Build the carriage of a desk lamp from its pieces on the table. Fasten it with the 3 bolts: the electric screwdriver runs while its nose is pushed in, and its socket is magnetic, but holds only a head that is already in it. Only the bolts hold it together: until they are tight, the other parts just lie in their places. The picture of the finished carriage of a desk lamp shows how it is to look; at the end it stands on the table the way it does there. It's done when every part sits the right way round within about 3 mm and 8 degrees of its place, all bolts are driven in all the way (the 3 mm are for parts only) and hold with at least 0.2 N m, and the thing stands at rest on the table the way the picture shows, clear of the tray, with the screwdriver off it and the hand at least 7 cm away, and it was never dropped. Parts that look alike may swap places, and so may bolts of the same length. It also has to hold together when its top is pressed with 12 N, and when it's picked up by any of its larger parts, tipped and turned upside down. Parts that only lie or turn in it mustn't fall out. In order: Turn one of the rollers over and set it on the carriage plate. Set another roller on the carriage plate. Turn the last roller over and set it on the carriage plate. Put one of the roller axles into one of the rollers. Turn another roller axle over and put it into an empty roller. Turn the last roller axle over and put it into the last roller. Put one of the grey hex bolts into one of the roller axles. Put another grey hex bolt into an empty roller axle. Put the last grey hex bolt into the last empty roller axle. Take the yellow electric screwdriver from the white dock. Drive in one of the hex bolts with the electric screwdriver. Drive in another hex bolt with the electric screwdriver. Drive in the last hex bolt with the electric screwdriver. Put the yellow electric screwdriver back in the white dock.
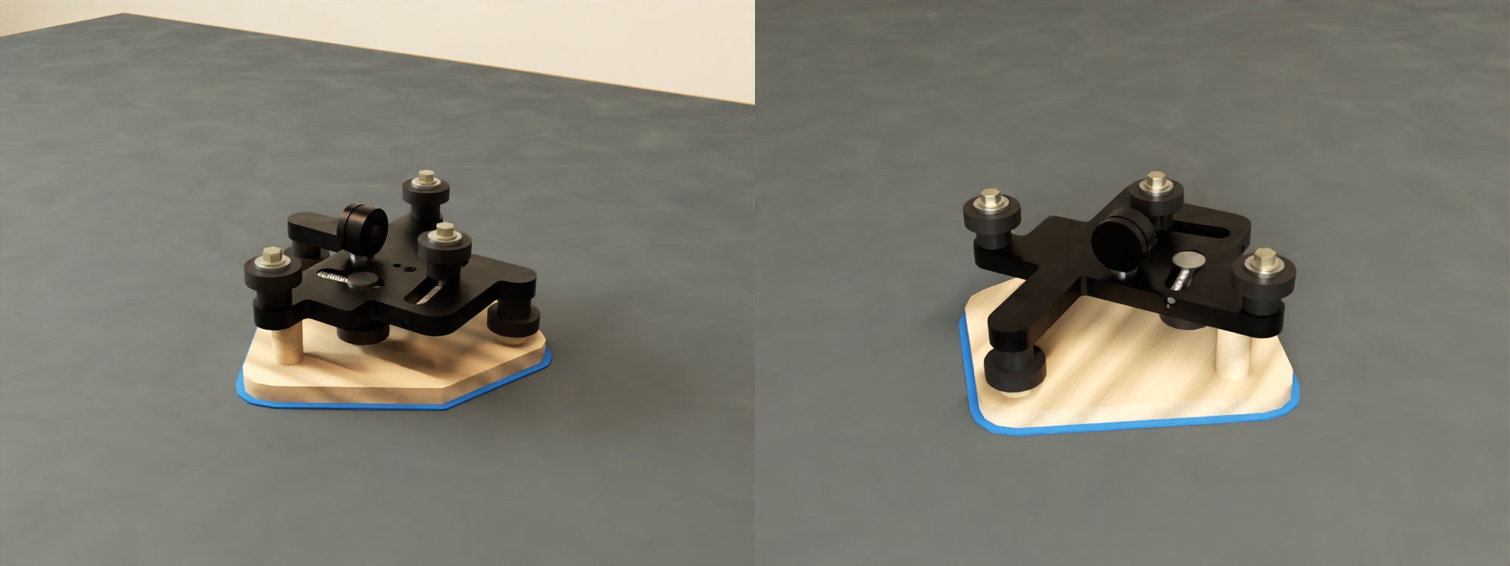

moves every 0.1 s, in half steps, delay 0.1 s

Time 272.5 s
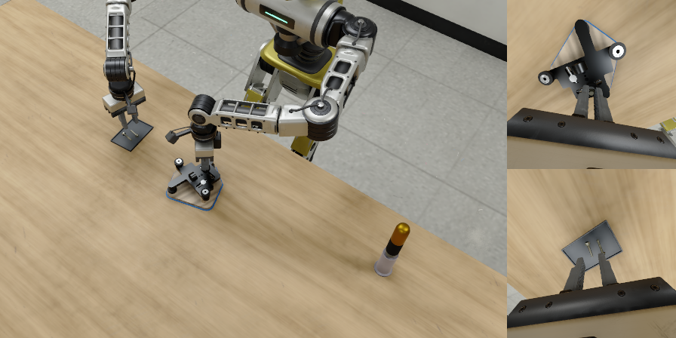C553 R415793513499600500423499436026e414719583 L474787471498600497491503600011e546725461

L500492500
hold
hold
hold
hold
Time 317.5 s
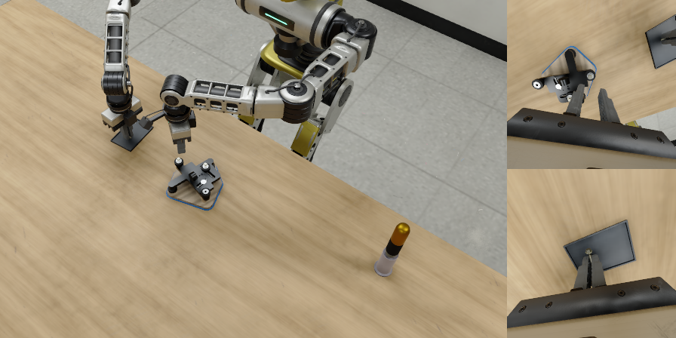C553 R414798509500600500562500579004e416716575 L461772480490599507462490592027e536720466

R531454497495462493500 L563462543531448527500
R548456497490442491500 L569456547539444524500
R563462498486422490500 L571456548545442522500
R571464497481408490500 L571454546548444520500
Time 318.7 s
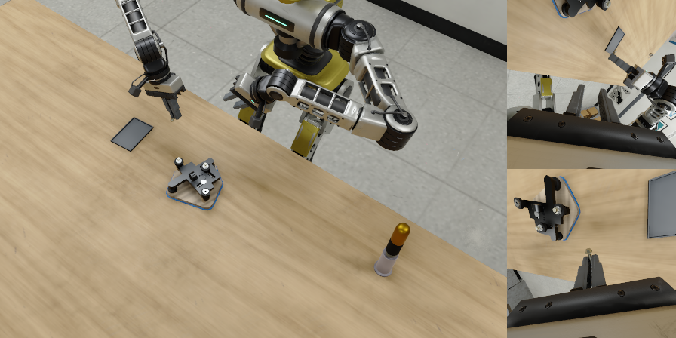C553 R457775506530592476412537529004e414715587 L492752500443571542427433512027e591727456

R577464495452408509500
R578464496449410511500
R578464496445414514500
R571468497448422515500e501506491
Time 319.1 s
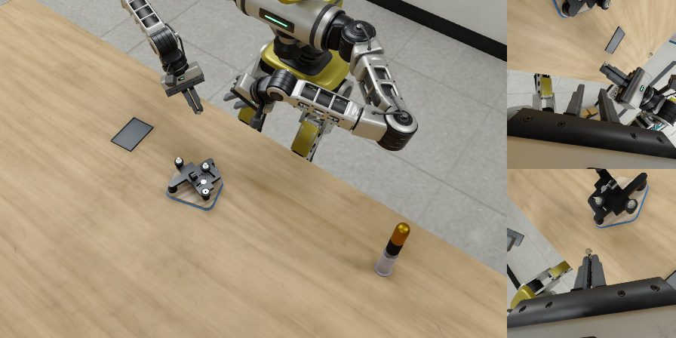C553 R473767505542584466414525456004e414717586 L492752500443571542426433512027e591728456

R563472498454434513500
R548478497463450510500
R532486499475466507500
R517494500487482505500
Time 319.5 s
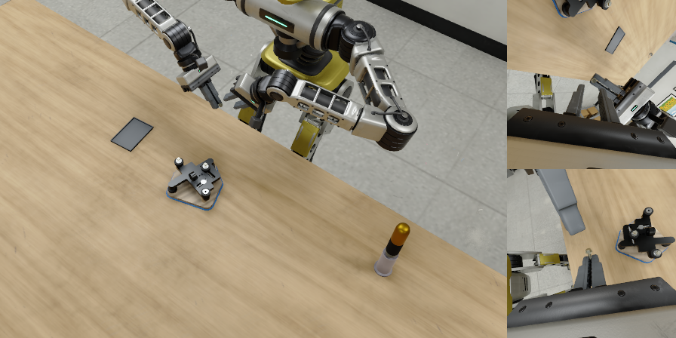C553 R485762505549578461438500421004e414718584 L492752500443571542426433513027e591728456

hold
hold
hold
hold
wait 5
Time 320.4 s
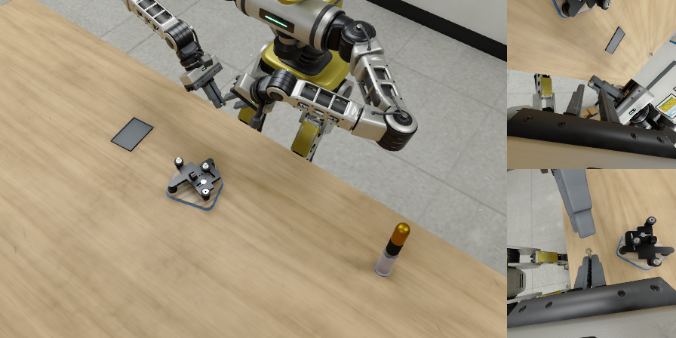C553 R485762505549578461439499421004e414718584 L492752500443571542426433513027e591728456

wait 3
L498500501500500500495
L495504504
L492512507
L486520509
L483522513
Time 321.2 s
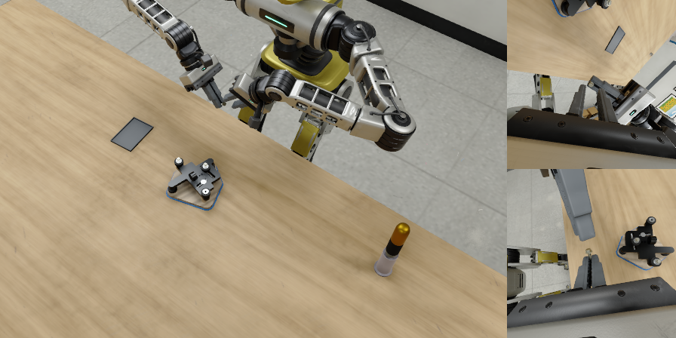C553 R485762505549578461439499421004e414718584 L490754501443571542426433513022e589729455

L483520513
L486516509
L489512506
L495508504
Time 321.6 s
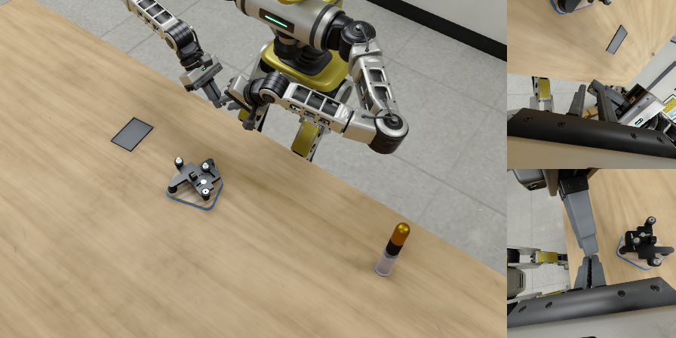C553 R485762505549578461439499421004e414718584 L487758503443571542426433513022e585730455

hold
hold
L500500500500500500478
hold
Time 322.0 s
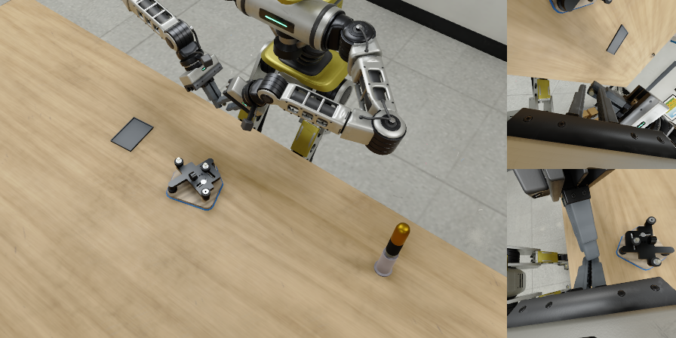C553 R485762505549578461439499421004e414718584 L487758503443571542426433513022e585731455

hold
hold
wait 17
R500498500500500500514
hold
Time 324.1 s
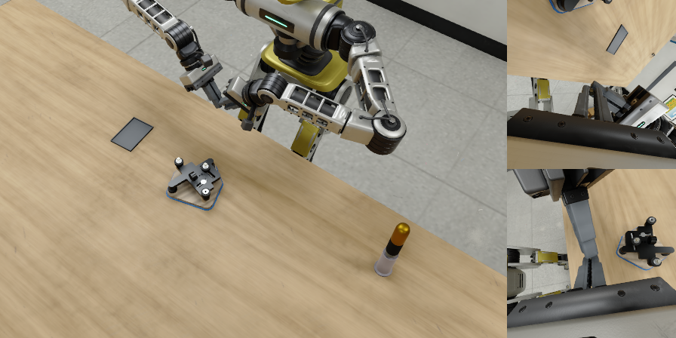C553 R485762505549578461439499421018e414718584 L487758503443571542426433513011e585731455

hold
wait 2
R495498504
R488494509
R478488517 L499500498499498498500
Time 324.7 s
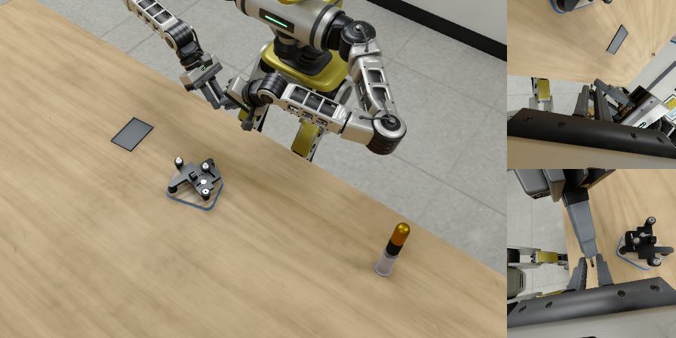C553 R484762505549578461439499421018e414718585 L487758503443571542426433513011e585731455

R467486525 L497502493497496497500
R452488537 L495506474493494492500
R440494544 L491512454489488487500
R427502551 L487518430484482480500
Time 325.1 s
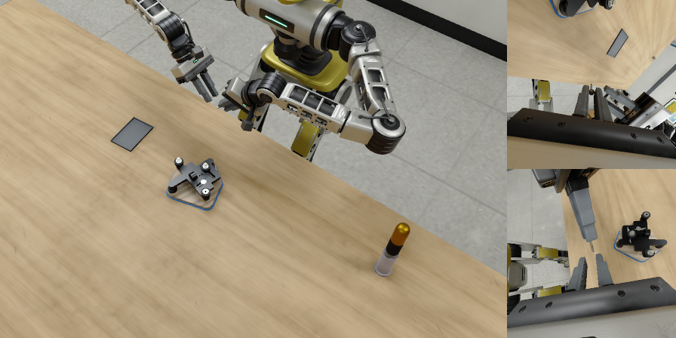C553 R474759513549578461439499421018e413719598 L485760498445576536422438512011e583729455

R422508555 L483524410477476474500
R420512556 L482526396471474475500
R422514555 L482528389469472473500e459468498
R431512549 L482528389467472476500
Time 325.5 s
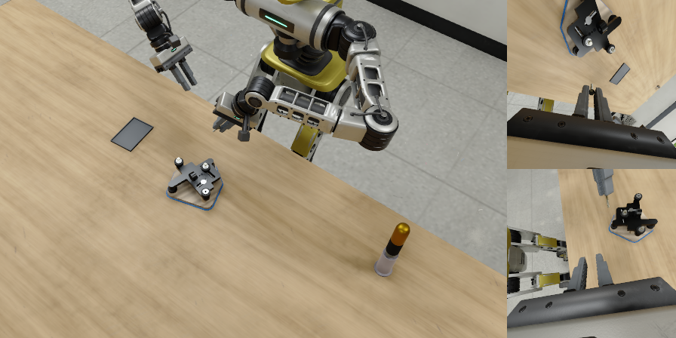C553 R459761523549578461439499421018e416722617 L482764480455588515412453507011e576724454

R443512541 L481528392466474479500
R461508527 L482532402470478482500
R475504518 L485532416473482485500
L491532441479488491500
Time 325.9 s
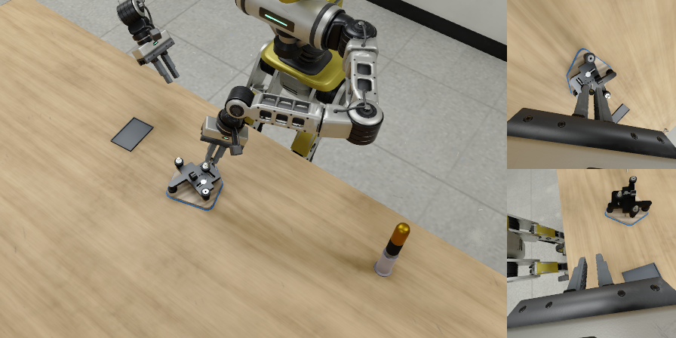C553 R448763531549578461439499421018e419722625 L478771458469594488405469499011e567721455

L495532463487494494500
R500500500 L498526484493498498500
L499518496
hold
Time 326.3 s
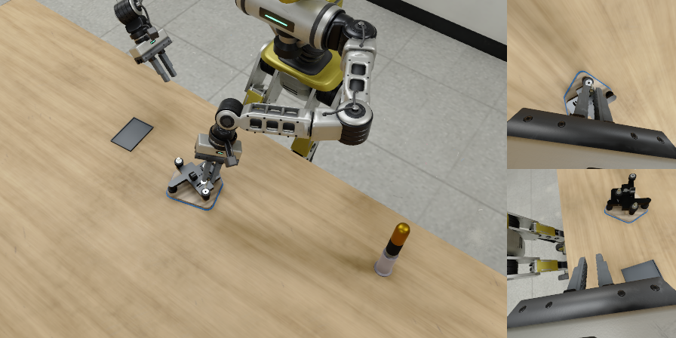C553 R447763532549578462439499421018e419722625 L477777451473594478404472498011e564723455

hold
L500500500
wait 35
L500506500499498498500
L498510501500498496500
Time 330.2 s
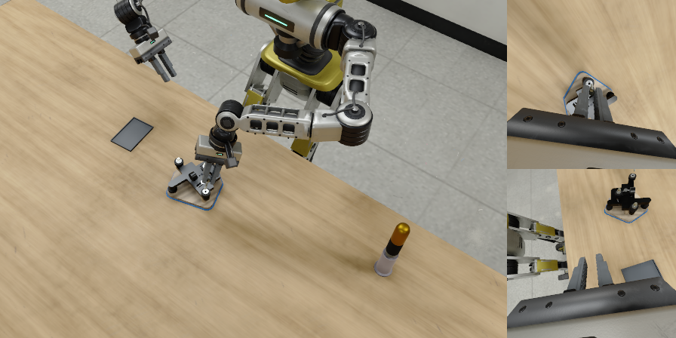C553 R447763532549578462439499421018e419722625 L477777451473594478404472498011e564723455

L498512501
L500510500499500498500
L501508502
L499506503
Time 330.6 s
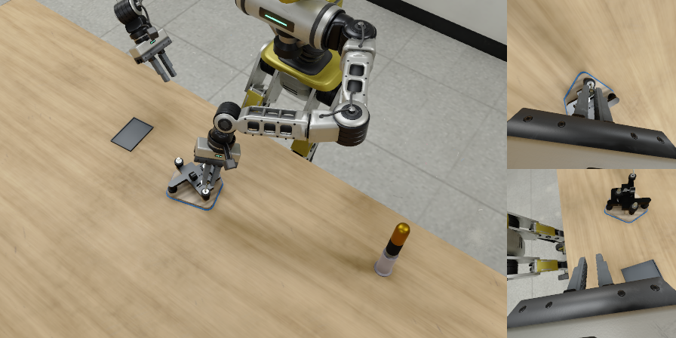C553 R447763532549578462439499421018e419722625 L477780451475594478404474497011e563724455

L501506502
hold
L503502501501500497500
L500502500504500494500
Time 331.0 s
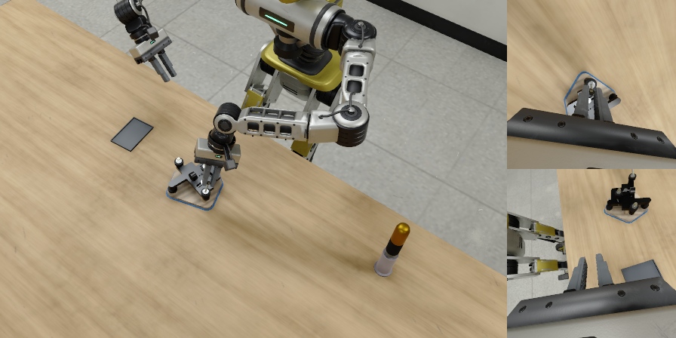C553 R447763532549578462439499421018e419722625 L477781451475594478403474497011e563724455

L497502499509500490500
L497502497511500485500
L497502497513500482500
L497502497513500482500
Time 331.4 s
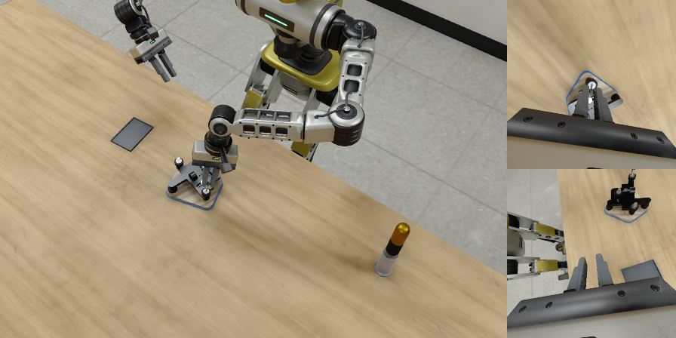C553 R447763532549578462439499421018e419722625 L477782451486598486401485495011e557724457

L496502495513500484500
L494502496513500484500
L495504498511500485500
L495506498511502485500
